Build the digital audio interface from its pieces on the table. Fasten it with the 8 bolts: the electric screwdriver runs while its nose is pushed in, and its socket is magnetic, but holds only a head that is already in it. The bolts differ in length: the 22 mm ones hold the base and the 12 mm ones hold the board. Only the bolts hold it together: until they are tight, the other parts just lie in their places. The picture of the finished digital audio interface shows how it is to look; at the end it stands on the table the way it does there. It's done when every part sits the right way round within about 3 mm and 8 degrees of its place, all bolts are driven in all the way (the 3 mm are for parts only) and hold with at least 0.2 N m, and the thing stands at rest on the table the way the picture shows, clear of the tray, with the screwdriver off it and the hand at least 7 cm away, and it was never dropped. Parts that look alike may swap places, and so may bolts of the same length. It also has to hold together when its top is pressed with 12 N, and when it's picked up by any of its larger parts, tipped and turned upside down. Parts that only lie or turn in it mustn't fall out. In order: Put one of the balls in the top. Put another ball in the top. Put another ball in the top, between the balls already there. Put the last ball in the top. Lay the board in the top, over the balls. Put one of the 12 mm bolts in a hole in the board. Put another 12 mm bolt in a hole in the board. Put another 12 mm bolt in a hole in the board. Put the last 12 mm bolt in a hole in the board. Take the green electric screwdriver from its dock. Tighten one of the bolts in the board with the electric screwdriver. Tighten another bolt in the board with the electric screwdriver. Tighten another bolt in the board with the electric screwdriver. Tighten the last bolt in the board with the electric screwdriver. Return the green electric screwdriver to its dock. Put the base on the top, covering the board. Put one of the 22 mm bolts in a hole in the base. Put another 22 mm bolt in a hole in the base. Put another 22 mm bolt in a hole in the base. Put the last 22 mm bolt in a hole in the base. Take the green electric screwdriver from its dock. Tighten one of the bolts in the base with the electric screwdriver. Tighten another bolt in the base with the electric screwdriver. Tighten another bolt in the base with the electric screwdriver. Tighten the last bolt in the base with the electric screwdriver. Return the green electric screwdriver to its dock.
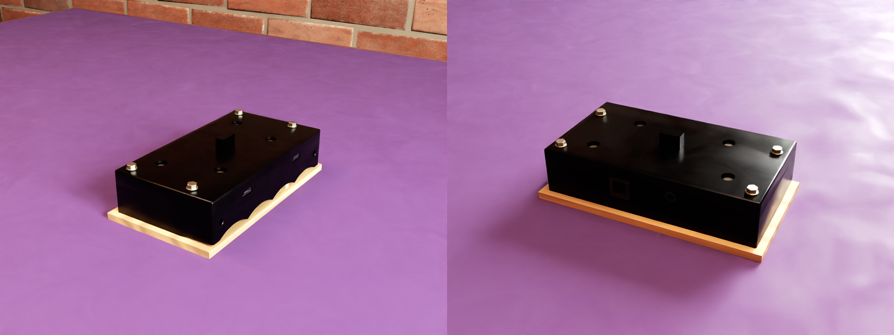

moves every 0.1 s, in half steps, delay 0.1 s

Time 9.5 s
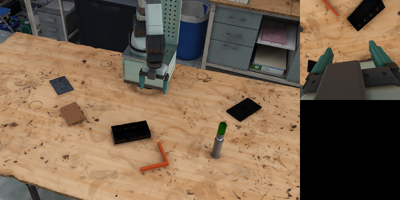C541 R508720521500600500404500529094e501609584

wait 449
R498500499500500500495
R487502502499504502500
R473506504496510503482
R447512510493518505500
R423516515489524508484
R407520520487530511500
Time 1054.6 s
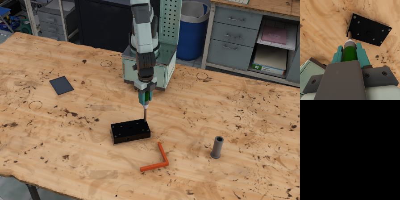C541 R500743528501600499428500431033e489616571

hold
hold
hold
R500506500
hold
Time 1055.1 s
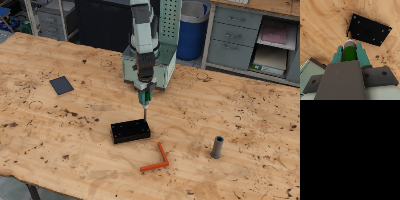C541 R500743528501600499428501431033e488616571

hold
R498506499
hold
hold
hold
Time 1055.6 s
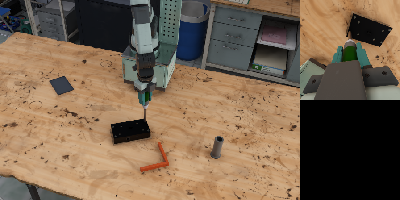C541 R500744528501600499428501431033e488616571

R500506500
hold
hold
R498506499
hold
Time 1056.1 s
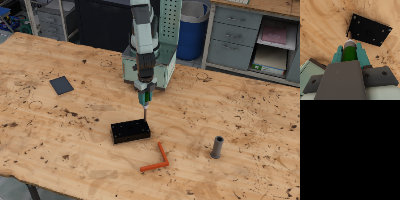C541 R500744528501600499428500431033e489616571

hold
hold
hold
R501506498
hold
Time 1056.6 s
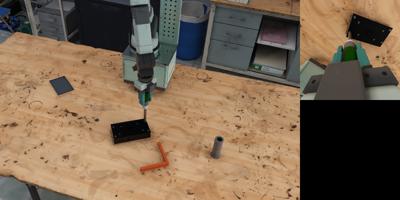C541 R500744528501600499428501431033e489616571

hold
R498506499
hold
hold
hold
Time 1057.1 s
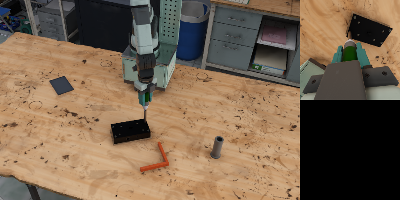C541 R500745528501600500429500430033e489616570

hold
hold
R498506499
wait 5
R500506500
hold
hold
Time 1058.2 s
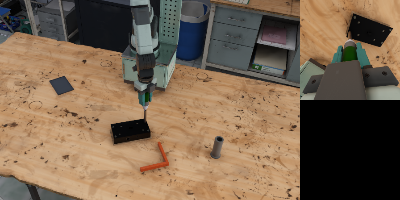C541 R500745528501600499428500431033e489616570

R498506499
hold
hold
hold
hold
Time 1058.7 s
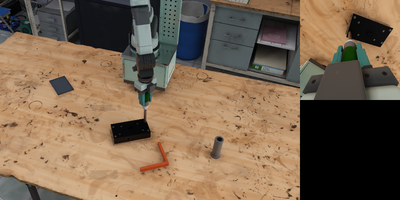C541 R500745528501600499428501431033e489616570

hold
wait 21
R500486500
R501442498
R501424498
R501448498
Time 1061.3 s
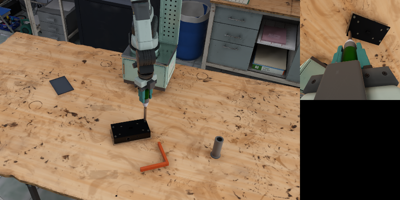C541 R500738528501600499428500431033e489614574

R500484500
hold
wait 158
R509496496
R519490490
R541482479
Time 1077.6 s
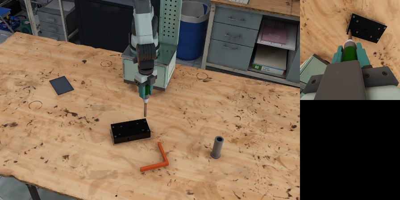C541 R500734528501600499428500431033e489611579

R560474469
R573468462
R582466458
R586468460
R590470460
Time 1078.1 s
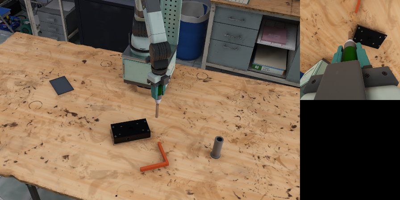C541 R516727520501600499428500431033e495612576

R588474459
R586476460
R586480460
R588484459
R589488457
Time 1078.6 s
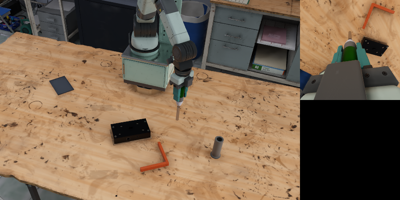C541 R539720509501600499428500431033e504617569

R588488455
R588490455
R588490455
R590492456
R590496456
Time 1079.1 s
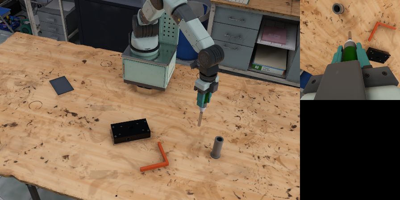C541 R563718498501600499428500431033e517628558

R584504459
R574512465
R546520477
R521522491
R506514497
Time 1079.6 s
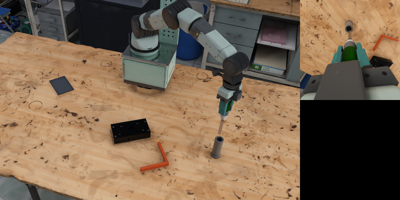C541 R583720488501600499428500430033e531644550

hold
R500500500
hold
hold
hold
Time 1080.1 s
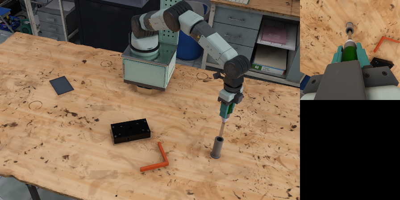C541 R584722488501600499428500431033e532645550

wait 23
R499506502
R499518502
R499536502
R500554500
R500568500
R500570500
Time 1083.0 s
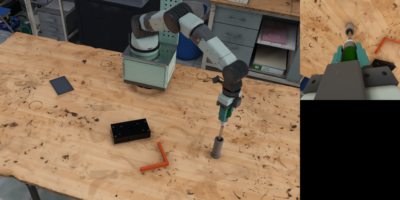C541 R583730488501600499428500431033e532647548

R499570502
R500570500
R500560500
R500544500
R501528498
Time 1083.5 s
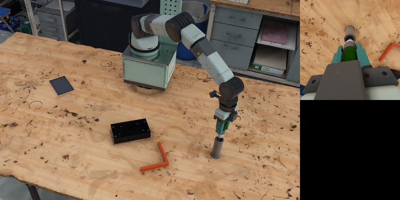C541 R583748488501600499428500430033e534655545

R500524500500500500526
R500514500
hold
hold
hold
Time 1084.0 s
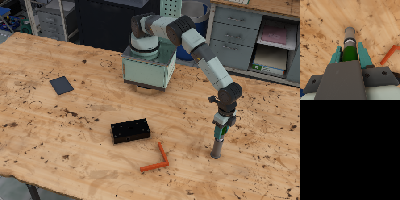C541 R584754488501600499428500430047e535658544

hold
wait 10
R500494500
R500484500
R500464500
R498440499
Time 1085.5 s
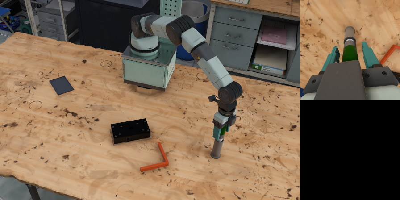C541 R584752488501600499428500430059e535657544

R498422499
R499416502
R499428502
R500448500
R502472501
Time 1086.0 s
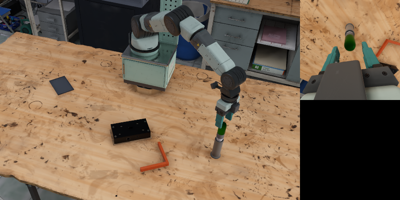C541 R583733488501600498428500431059e532648548

R502488501
hold
hold
hold
hold
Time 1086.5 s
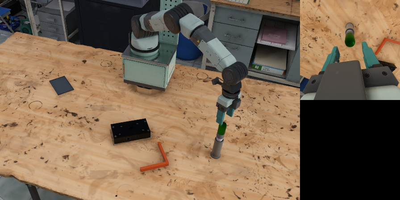C541 R583730489501600499428500430059e532647549

hold
hold
hold
hold
hold
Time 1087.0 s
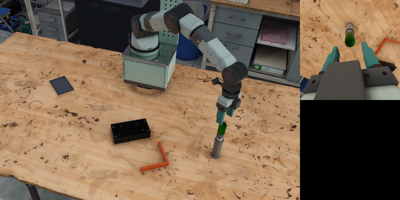C541 R583730488501600499428500430059e532647549

done
